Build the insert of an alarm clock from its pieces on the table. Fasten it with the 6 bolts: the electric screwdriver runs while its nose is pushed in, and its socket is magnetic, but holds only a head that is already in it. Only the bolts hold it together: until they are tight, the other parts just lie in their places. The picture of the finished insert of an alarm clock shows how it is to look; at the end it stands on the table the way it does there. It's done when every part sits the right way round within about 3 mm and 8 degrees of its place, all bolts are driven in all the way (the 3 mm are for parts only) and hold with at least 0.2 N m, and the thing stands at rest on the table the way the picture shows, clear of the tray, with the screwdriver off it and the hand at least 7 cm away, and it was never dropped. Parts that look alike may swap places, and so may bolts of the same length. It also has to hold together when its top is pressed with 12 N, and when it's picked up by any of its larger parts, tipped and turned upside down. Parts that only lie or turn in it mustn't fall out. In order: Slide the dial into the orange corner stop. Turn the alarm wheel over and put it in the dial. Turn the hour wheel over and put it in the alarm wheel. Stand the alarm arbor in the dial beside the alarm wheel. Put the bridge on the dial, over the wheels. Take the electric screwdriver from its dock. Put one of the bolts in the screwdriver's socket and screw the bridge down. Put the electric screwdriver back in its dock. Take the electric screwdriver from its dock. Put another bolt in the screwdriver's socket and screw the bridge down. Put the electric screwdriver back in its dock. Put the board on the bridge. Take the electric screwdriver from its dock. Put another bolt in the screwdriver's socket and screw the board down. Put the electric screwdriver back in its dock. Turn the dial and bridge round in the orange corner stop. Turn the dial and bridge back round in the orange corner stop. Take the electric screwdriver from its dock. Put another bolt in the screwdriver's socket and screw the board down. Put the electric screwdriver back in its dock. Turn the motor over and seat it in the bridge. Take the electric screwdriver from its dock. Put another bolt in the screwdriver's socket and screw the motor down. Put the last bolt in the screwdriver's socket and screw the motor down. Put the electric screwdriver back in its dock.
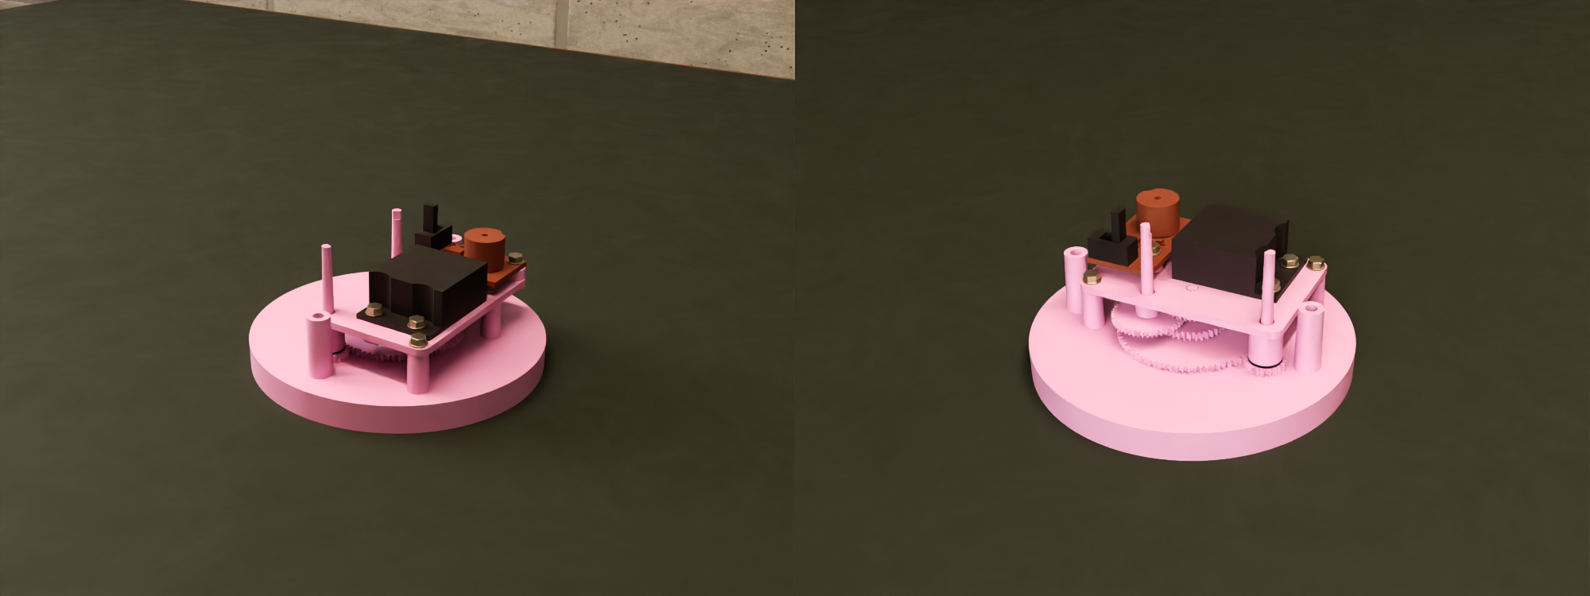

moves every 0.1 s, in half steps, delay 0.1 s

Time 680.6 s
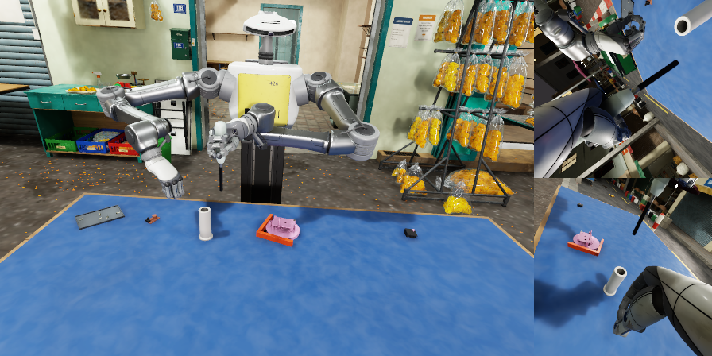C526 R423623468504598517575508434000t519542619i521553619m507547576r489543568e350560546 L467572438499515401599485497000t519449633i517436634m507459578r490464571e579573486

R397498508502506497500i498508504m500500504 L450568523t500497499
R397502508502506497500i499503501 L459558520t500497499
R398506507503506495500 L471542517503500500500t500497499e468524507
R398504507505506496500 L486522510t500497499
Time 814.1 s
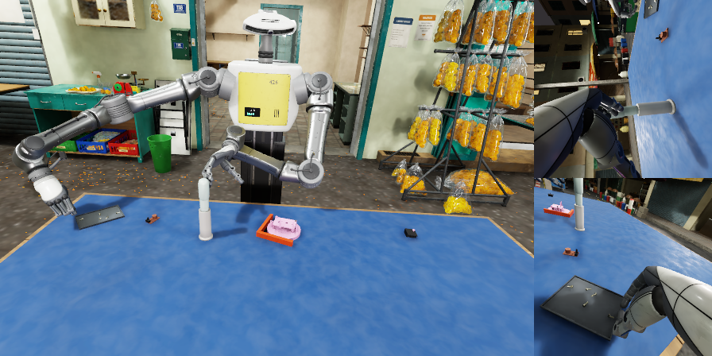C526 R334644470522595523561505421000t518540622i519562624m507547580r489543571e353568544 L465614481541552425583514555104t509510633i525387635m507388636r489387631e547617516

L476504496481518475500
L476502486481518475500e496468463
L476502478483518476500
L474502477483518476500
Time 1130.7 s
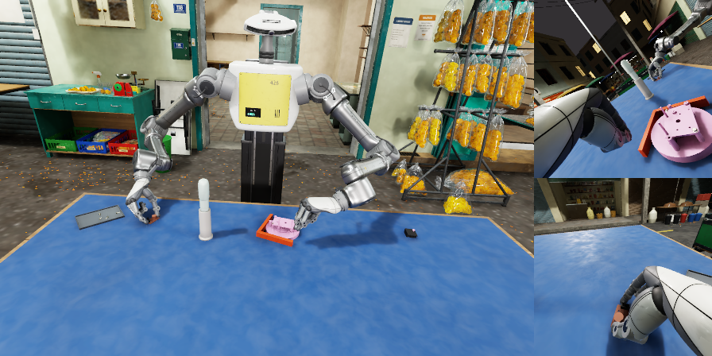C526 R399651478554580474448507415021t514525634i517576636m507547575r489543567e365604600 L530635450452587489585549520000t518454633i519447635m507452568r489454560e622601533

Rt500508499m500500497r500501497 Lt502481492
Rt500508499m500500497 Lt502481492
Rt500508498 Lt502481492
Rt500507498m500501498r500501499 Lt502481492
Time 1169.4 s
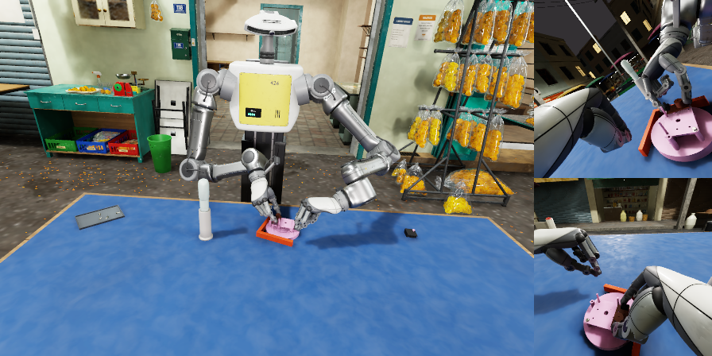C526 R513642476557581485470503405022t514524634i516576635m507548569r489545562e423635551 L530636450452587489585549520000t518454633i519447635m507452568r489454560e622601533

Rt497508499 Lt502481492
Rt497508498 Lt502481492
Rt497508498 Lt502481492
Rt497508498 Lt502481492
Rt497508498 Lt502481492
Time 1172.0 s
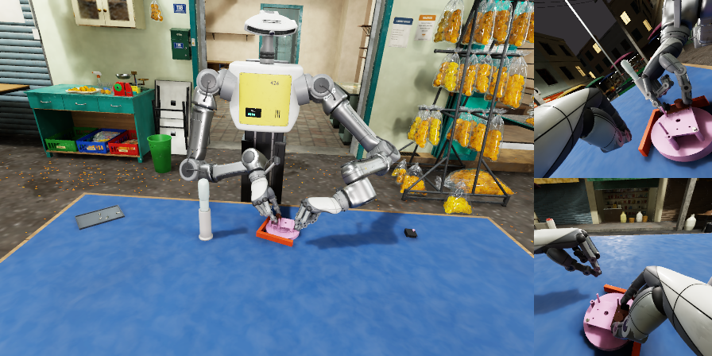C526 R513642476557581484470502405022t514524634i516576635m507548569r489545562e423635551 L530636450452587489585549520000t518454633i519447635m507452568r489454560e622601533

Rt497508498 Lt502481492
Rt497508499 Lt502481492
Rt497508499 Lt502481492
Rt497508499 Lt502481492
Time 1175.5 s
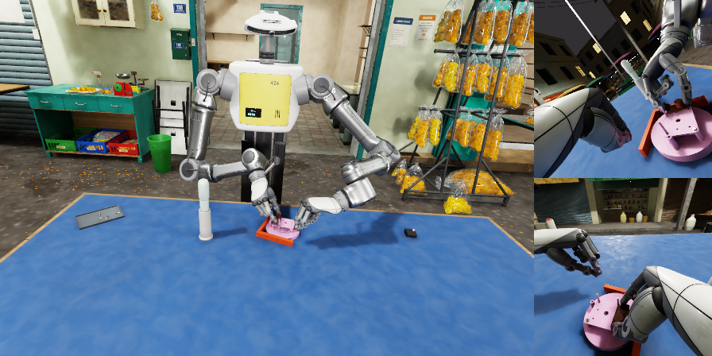C526 R513642476557581484470502405022t514524634i516576635m507548569r489545562e423635551 L530636450452587489585549520000t518454633i519447635m507452568r489454560e622601533

Rt497508498 Lt502481492
Rt497508498 Lt502481492
Rt497508498 Lt502481492
Rt497508499 Lt502481492
Rt497508499 Lt502481492
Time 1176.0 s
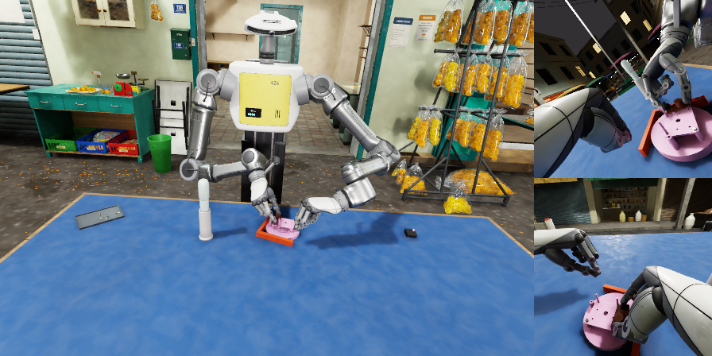C526 R513642476557580484469502405022t514524634i516576635m507548569r489545562e423635551 L530636450452587489585549520000t518454633i519447635m507452568r489454560e622601533

Rt497508499 Lt502481492
Rt497508498 Lt502481492
Rt497508498 Lt502481492
Rt497508498 Lt502481492
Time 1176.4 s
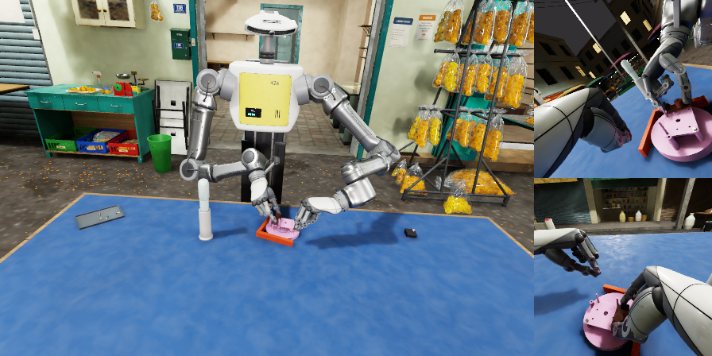C526 R513642476557580484470502405022t514524634i516576635m507548569r489545562e423635551 L530636450452587489585549520000t518454633i519447635m507452568r489454560e622601533

Rt497508498 Lt502481492
Rt497508499 Lt502481492
Rt497508499 Lt502481492
Rt497508499 Lt502481492
Rt497509498 Lt502481492
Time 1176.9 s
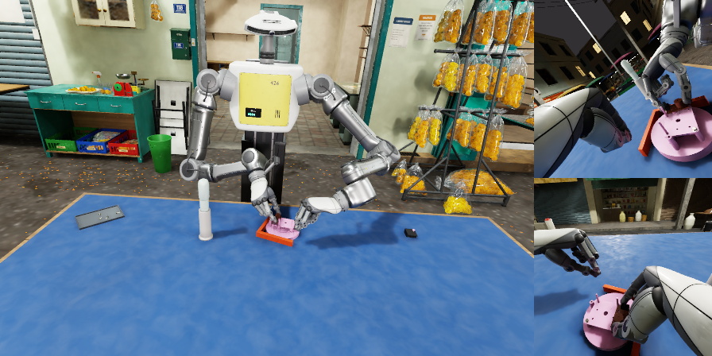C526 R513642476557580484470502405022t514524634i516576635m507548569r489545562e423635551 L530636450452587489585549520000t518454633i519447635m507452568r489454560e622601533

Rt497508498 Lt502481492
Rt497508498 Lt502481492
Rt497508498 Lt502481492
Rt497508498 Lt502481492
Rt497508499 Lt502481492
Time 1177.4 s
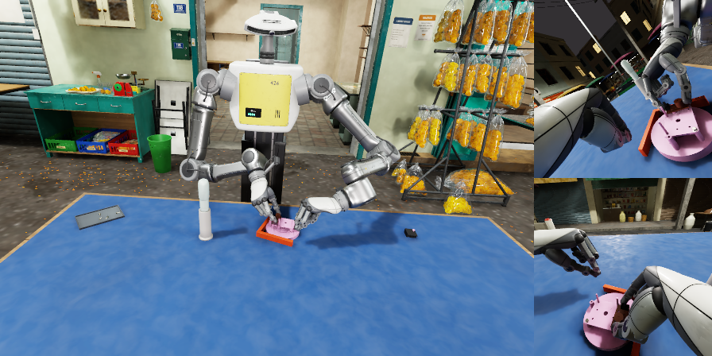C526 R513642476557580484470502405022t514524634i516576635m507548569r489545562e423635551 L530636450452587489585549520000t518454633i519447635m507452568r489454560e622601533

Rt497508499 Lt502481492
Rt497508499 Lt502481492
Rt497508498 Lt502481492
Rt497508498 Lt502481492
Rt497508498 Lt502481492
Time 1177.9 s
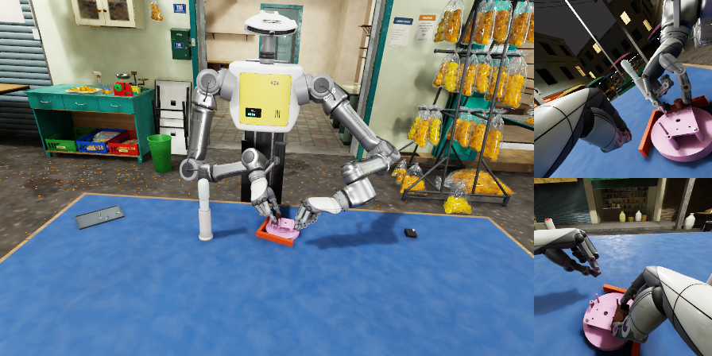C526 R513642476557580484470502405022t514524634i516576635m507548569r489545562e423635551 L530636450452587489585549520000t518454633i519447635m507452568r489454560e622601533

Rt497508498 Lt502481492
Rt497508499 Lt502481492
Rt497508499 Lt502481492
Rt497508499 Lt502481492
Rt497509498 Lt502481492
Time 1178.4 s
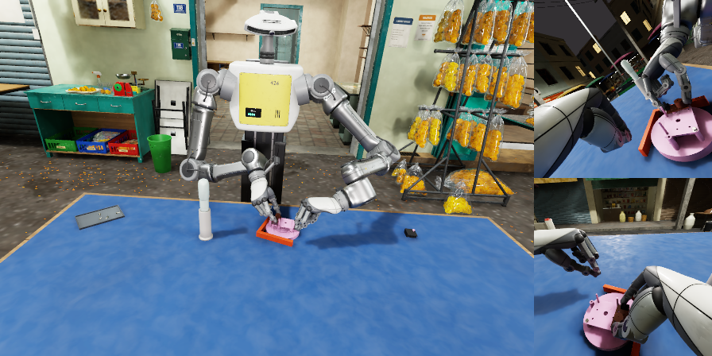C526 R513642476557580484470502405022t514524634i516576635m507548569r489545562e423635551 L530636450452587489585549520000t518454633i519447635m507452568r489454560e622601533

Rt497508498 Lt502481492
Rt497508498 Lt502481492
Rt497508498 Lt502481492
Rt497508498 Lt502481492
Rt497508499 Lt502481492
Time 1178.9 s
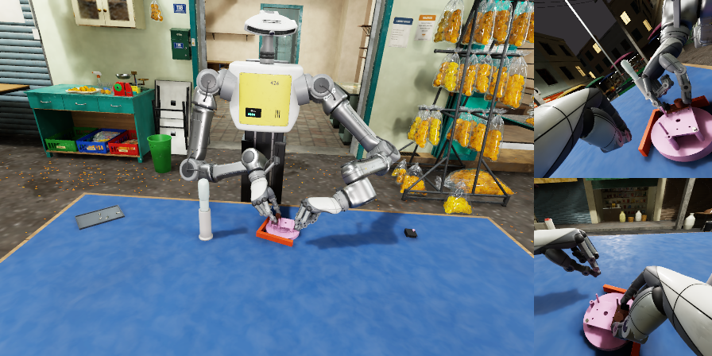C526 R513642476557580484470502405022t514524634i516576635m507548569r489545562e423635551 L530636450452587489585549520000t518454633i519447635m507452568r489454560e622601533

Rt497508499 Lt502481492
Rt497508499 Lt502481492
Rt497509498 Lt502481492
Rt497508498 Lt502481492
Rt497508498 Lt502481492
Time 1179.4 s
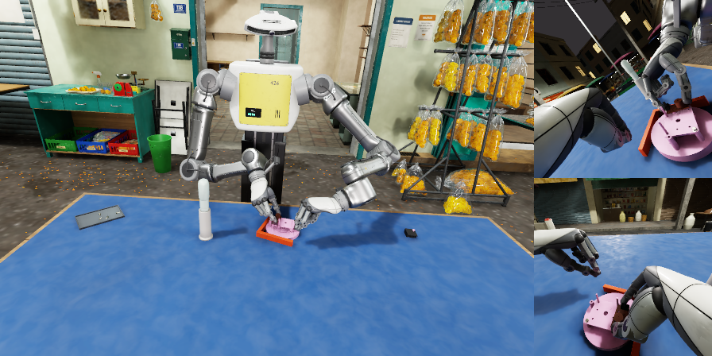C526 R513642476557580484470502405022t514524634i516576635m507548569r489545562e423635551 L530636450452587489585549520000t518454633i519447635m507452568r489454560e622601533

Rt497508498 Lt502481492
Rt497508498 Lt502481492
Rt497508499 Lt502481492
R498500503t497508499 Lt502481492
Rt497508499 Lt502481492
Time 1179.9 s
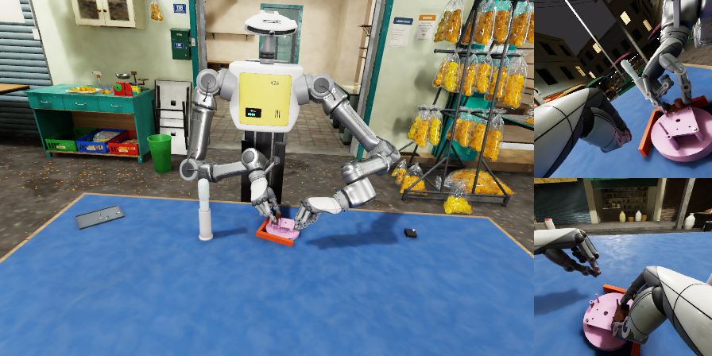C526 R513642476557580484470502405022t514524634i516576635m507548569r489545562e423635551 L530636450452587489585549520000t518454633i519447635m507452568r489454560e622601533

Rt497509498 Lt502481492
Rt497508498 Lt502481492
Rt497508498 Lt502481492
Rt497508498 Lt502481492
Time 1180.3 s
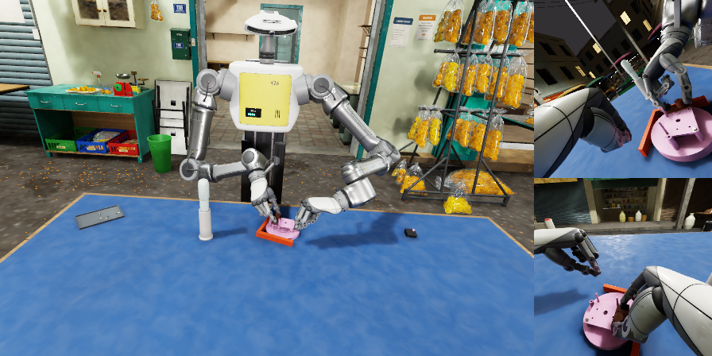C526 R513643476557580484470502405022t514524634i516576635m507548569r489545562e423635552 L530636450452587489585549520000t518454633i519447635m507452568r489454560e622601533

Rt497508498 Lt502481492
Rt497508499 Lt502481492
Rt497508499 Lt502481492
Rt497508499 Lt502481492
Rt497509498 Lt502481492
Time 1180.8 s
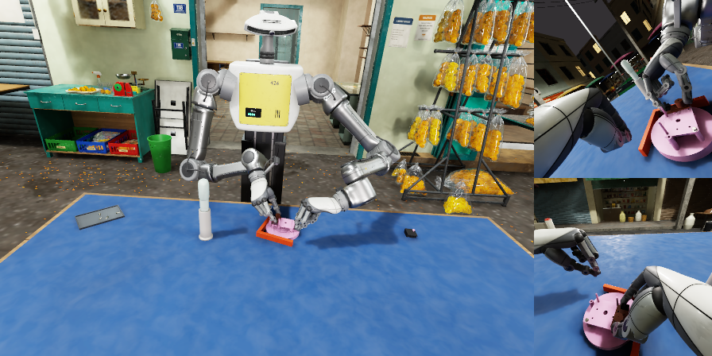C526 R513643476557580484470502405022t514524634i516576635m507548569r489545562e423635552 L530636450452587489585549520000t518454633i519447635m507452568r489454560e622601533

Rt497508498 Lt502481492
Rt497508498 Lt502481492
Rt497508498 Lt502481492
Rt497508498 Lt502481492
Rt497508499 Lt502481492
Rt497508499 Lt502481492
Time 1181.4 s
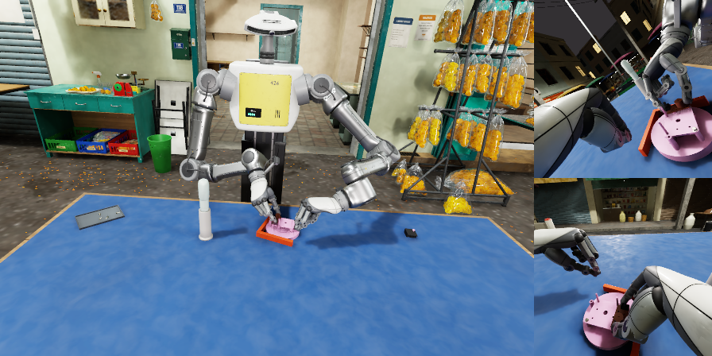C526 R513643476557580484470502405022t514524634i516576635m507548569r489545562e423635552 L530636450452587489585549520000t518454633i519447635m507452568r489454560e622601533

Rt497508499 Lt502481492
Rt497509498 Lt502481492
Rt497508498 Lt502481492
Rt497508498 Lt502481492
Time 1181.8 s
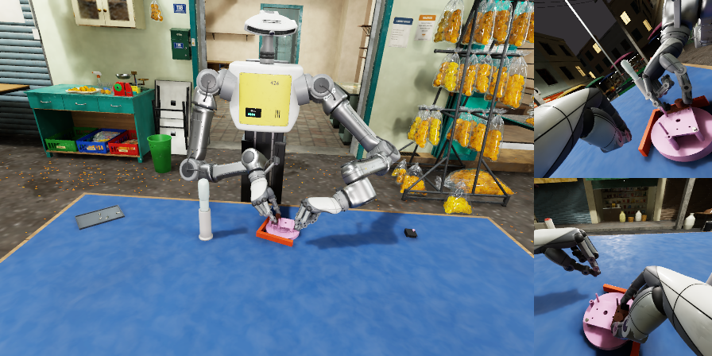C526 R513643476557580484470502405022t514524634i516576635m507548569r489545562e423635552 L530636450452587489585549520000t518454633i519447635m507452568r489454560e622601533

Rt497508498 Lt502481492
Rt497508498 Lt502481492
Rt497508499 Lt502481492
Rt497508499 Lt502481492
Rt497508499 Lt502481492
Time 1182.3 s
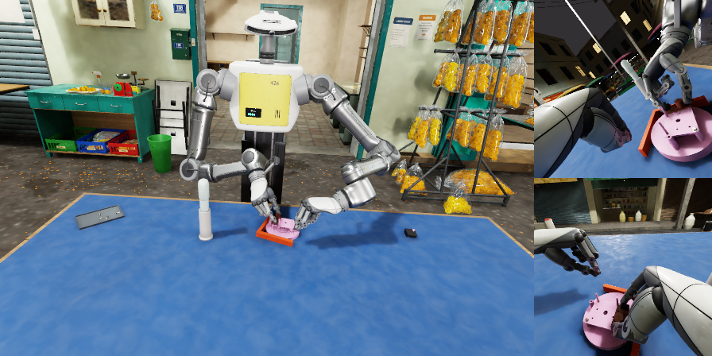C526 R513643476557580484470502405022t514524634i516576635m507548569r489545562e423635552 L530636450452587489585549520000t518454633i519447635m507452568r489454560e622601533

Rt497509498 Lt502481492
Rt497508498 Lt502481492
Rt497508498 Lt502481492
Rt497508498 Lt502481492
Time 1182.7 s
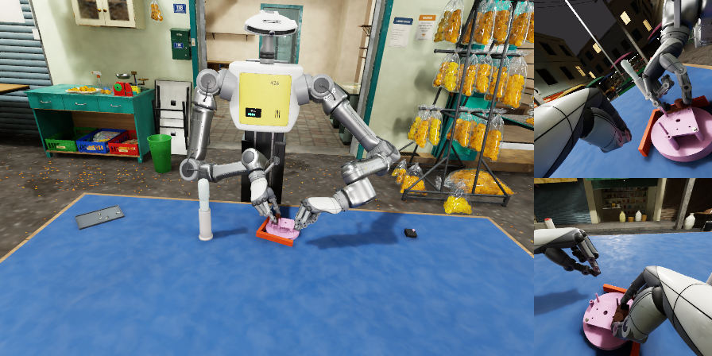C526 R513643476557580484470502405022t514524634i516576635m507548569r489545562e423635552 L530636450452587489585549520000t518454633i519447635m507452568r489454560e622601533

Rt497508498 Lt502481492
Rt497508499 Lt502481492
Rt497508499 Lt502481492
Rt497508499 Lt502481492
Rt497509498 Lt502481492
Rt497508498 Lt502481492
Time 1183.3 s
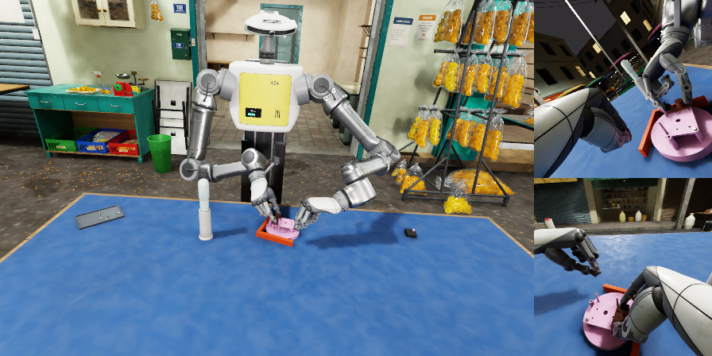C526 R513643476557580484470502405022t514524634i516576635m507548569r489545562e423635552 L530636450452587489585549520000t518454633i519447635m507452568r489454560e622601533

Rt497508498 Lt502481492
Rt497508498 Lt502481492
Rt497508498 Lt502481492
Rt497508499 Lt502481492
Rt497508499 Lt502481492
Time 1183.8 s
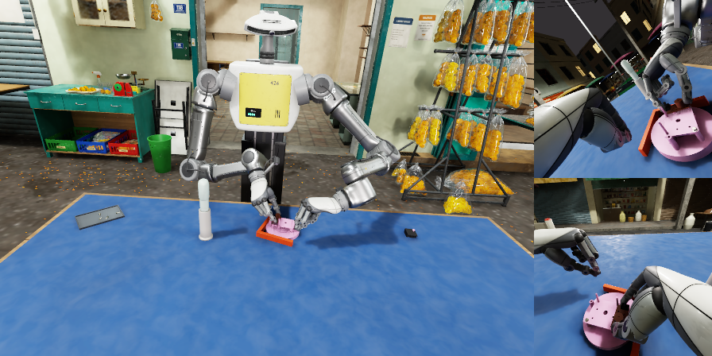C526 R513643476557580484470502405022t514524634i516576635m507548569r489545562e423635552 L530636450452587489585549520000t518454633i519447635m507452568r489454560e622601533

Rt497508499 Lt502481492
Rt497509498 Lt502481492
Rt497508498 Lt502481492
Rt497507498i501494499 Lt502481492
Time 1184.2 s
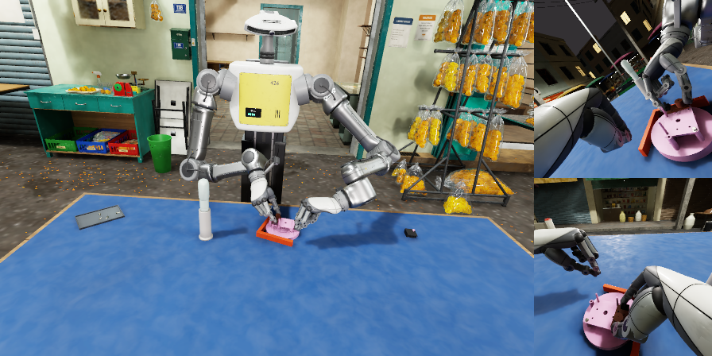C526 R513643476557580484470502405022t514524634i516576635m507548569r489545562e423635552 L530636450452587489585549520000t518454633i519447635m507452568r489454560e622601533

Rt499503500i501497500 Lt502481492
Rt500500501i500501500 Lt502481492
Rt500499500 Lt502481492
Lt502481492
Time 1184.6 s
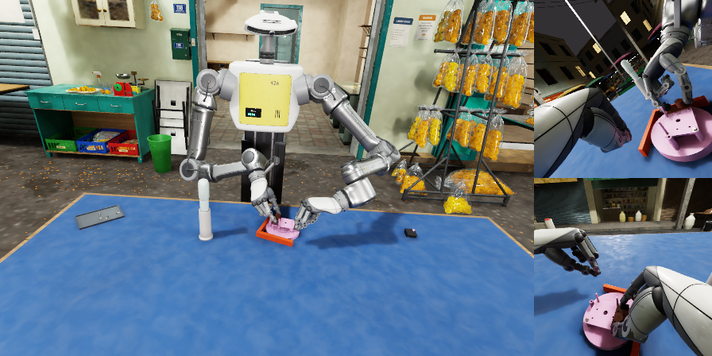C526 R513642476557580484470502405023t514523635i516577636m507548569r489545562e423635552 L530636450452587489585549520000t518454633i519447635m507452568r489454560e622601533

Rt500499500i500501500 Lt502481492
Rt500498500i500502500 Lt502481492
Rt499495500i500505500m500499502r500499502 Lt502481492
Rt499496500m500499506r500499505 Lt502481492
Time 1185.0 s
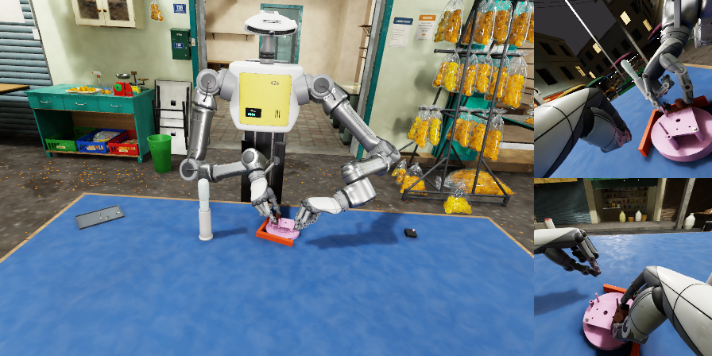C526 R513643476557580484470502405026t514522635i516579636m507548569r489545562e423635552 L530636450452587489585549520000t518454633i519447635m507452568r489454560e622601533

Rt500498500m500500506r500499506 Lt502481492
Rm500500507r500499506 Lt502481492
Rm500500505r500499504 Lt502481492
Rr500499503 Lt502481492
